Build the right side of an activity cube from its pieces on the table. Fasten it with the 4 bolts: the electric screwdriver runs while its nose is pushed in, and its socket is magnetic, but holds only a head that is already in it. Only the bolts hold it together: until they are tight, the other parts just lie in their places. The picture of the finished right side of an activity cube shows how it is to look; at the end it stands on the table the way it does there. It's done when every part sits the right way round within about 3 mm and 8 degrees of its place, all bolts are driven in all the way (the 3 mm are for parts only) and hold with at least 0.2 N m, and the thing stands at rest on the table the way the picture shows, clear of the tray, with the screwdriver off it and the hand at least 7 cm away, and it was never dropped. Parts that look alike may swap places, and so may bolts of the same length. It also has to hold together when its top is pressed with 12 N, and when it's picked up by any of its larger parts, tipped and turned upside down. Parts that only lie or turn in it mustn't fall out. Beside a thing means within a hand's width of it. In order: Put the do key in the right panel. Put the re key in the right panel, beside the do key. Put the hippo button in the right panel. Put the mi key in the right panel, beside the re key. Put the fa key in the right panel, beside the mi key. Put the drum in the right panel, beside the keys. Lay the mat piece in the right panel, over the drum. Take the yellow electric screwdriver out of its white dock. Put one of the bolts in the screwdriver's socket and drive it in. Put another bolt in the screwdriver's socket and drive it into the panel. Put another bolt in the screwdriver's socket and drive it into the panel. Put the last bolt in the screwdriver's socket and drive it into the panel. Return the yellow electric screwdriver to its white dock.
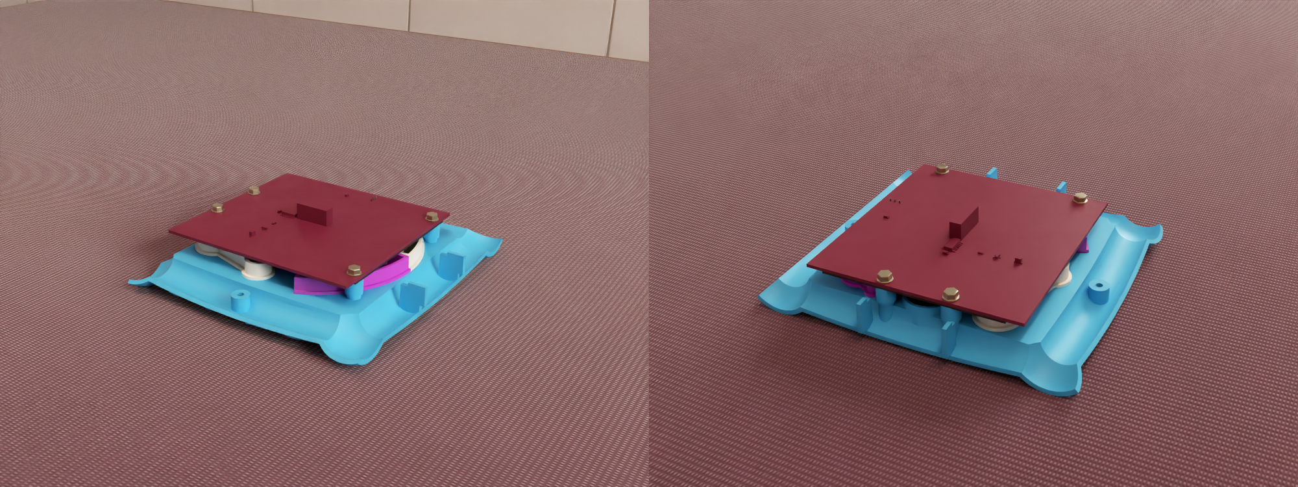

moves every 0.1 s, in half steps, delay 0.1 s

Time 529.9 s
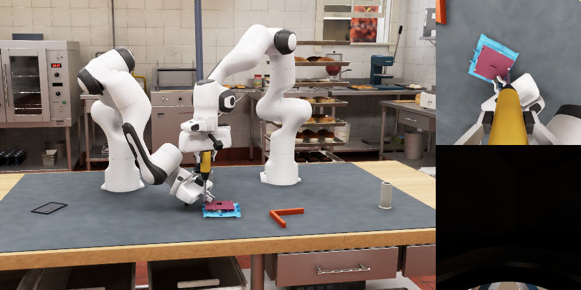C512 R491651684584543468536500593000e394529686 L485611673500600499413499450037e550502754

hold
hold
hold
hold
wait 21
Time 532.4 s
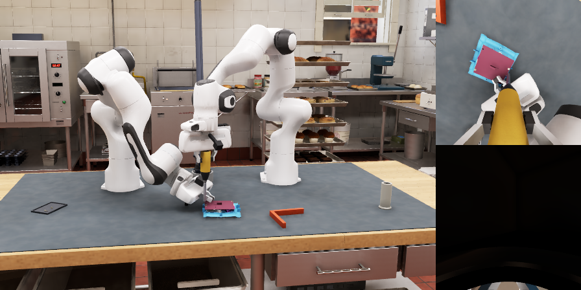C512 R491651684584543468536500593000e394529686 L485611673500600499413499450037e550502754

hold
hold
hold
hold
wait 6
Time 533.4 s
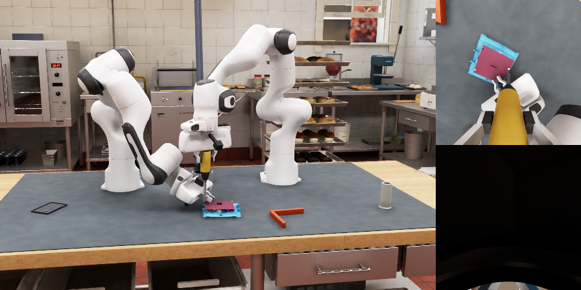C512 R491651684584543468536500593000e394529686 L485611673500600499413499450037e550502754

hold
hold
hold
hold
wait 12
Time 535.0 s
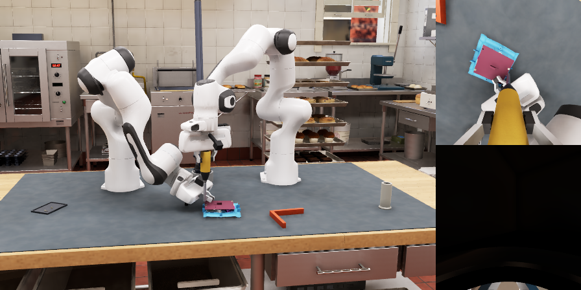C512 R491651684584543468536500593000e394529686 L485611673500600499413499450037e550502754

hold
hold
hold
hold
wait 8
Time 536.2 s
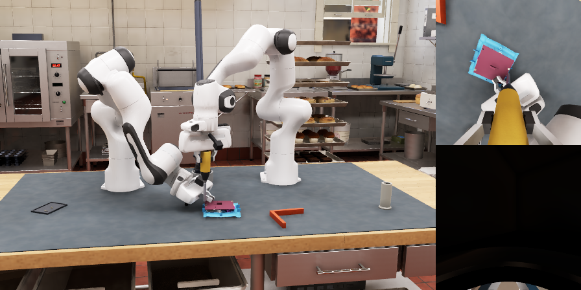C512 R491651684584543468536500593000e394529686 L485611673500600499413499450037e550502754

hold
hold
hold
hold
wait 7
